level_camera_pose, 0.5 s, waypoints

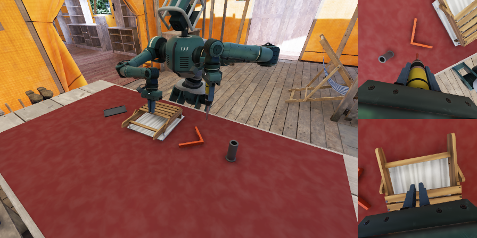R -169 484 783, -10 97 -20, -90 -1 43, 9. L 131 341 667, 0 100 0, -17 0 98, 34. Base. Camera 598, -1 57 82, 100 2 0
R458621446490597480410499543009 L533585417500600500483500598034 B500500500

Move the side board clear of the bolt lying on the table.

R425620480500600499406500534010 L533585417500600500483500598000
